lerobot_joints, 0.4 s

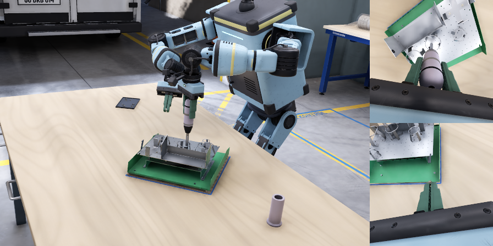R joints 92 25 -93 108 -143 45 43, 493 62 894, 43 61 -66, 82 -57 1, 2. L joints 119 53 -96 88 94 -89 35, 541 348 989, -1 0 -100, 1 -100 0, 36. Torso joints 445. Base. Camera 1231 1581 1546, -44 -81 -39, -89 46 6
{"right_j1.pos": 91.6, "right_j2.pos": 25.2, "right_j3.pos": -92.7, "right_j4.pos": 108.1, "right_j5.pos": -142.8, "right_j6.pos": 45.0, "right_j7.pos": 42.9, "right_grip.pos": 1, "left_j1.pos": 118.6, "left_j2.pos": 52.9, "left_j3.pos": -96.5, "left_j4.pos": 88.2, "left_j5.pos": 94.4, "left_j6.pos": -89.4, "left_j7.pos": 35.4, "left_grip.pos": 33, "t1.pos": 444.6, "forward.pos": 0.0, "left.pos": 0.0, "turn_left.pos": 0.0}

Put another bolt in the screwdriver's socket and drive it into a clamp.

{"right_j1.pos": 92.6, "right_j2.pos": 25.2, "right_j3.pos": -93.8, "right_j4.pos": 108.1, "right_j5.pos": -142.9, "right_j6.pos": 44.5, "right_j7.pos": 44.0, "right_grip.pos": 0, "left_j1.pos": 123.3, "left_j2.pos": 51.2, "left_j3.pos": -96.1, "left_j4.pos": 86.7, "left_j5.pos": 98.7, "left_j6.pos": -94.0, "left_j7.pos": 35.3, "left_grip.pos": 0, "t1.pos": 444.6, "forward.pos": 0.0, "left.pos": 0.3, "turn_left.pos": 0.0}
